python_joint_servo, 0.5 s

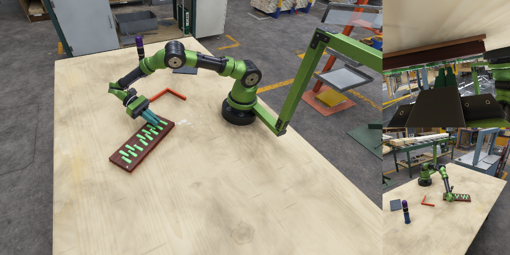R joints 13 66 -18 65 -20 150 -43, 394 -50 814, -51 74 -43, -82 -57 0, 6. Camera 520 583 1430, -29 -63 -72, -91 41 1
arm.servo_j([0.226, 1.151, -0.317, 1.137, -0.344, 2.614, -0.759])
arm.gripper.move(0.006)

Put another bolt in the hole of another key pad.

arm.servo_j([0.342, 1.220, -0.133, 1.036, -0.558, 2.781, -0.806])
arm.gripper.move(0.000)
